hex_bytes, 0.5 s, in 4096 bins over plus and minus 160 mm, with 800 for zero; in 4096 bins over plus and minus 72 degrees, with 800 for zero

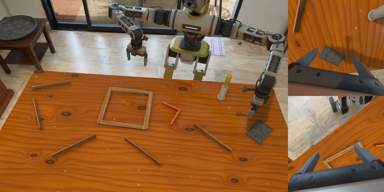R -44 987 1121, 0 100 0, 89 0 -47, 110. L 600 1010 756, 0 100 -1, 49 1 87, 110. Base. Camera 1171, 0 77 64, 100 0 0

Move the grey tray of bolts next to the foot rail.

8008008008008008000005B07B6A2E7F680442F000800800800
